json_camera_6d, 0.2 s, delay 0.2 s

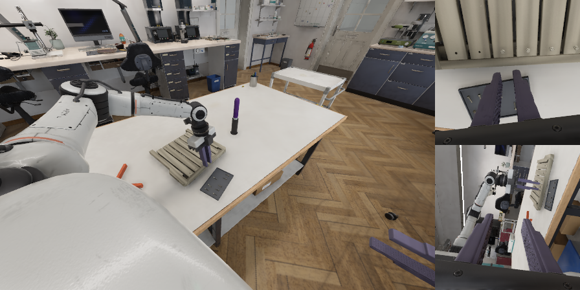R 364 208 311, -78 -42 46, 0 74 67, 46. L -49 81 687, 10 79 61, 57 -55 61, 18. Base. Head 38 42. Camera 1344, 0 -74 -67
{"right": {"position": [0.364, 0.208, 0.311], "rotation": [0.620, -0.532, 0.577, 0.004, 0.738, 0.675], "gripper": 0.046}, "left": {"position": [-0.049, 0.081, 0.687], "rotation": [-0.817, -0.283, 0.501, 0.567, -0.548, 0.615], "gripper": 0.018}, "base": [0.000, 0.000, 0.000], "head": [0.670, 0.736]}

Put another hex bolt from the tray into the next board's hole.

{"right": {"position": [0.364, 0.209, 0.312], "rotation": [0.620, -0.531, 0.578, 0.004, 0.739, 0.674], "gripper": 0.046}, "left": {"position": [-0.006, 0.102, 0.669], "rotation": [-0.787, -0.602, 0.138, 0.540, -0.562, 0.627], "gripper": 0.018}, "base": [0.000, 0.000, 0.001], "head": [0.673, 0.736]}
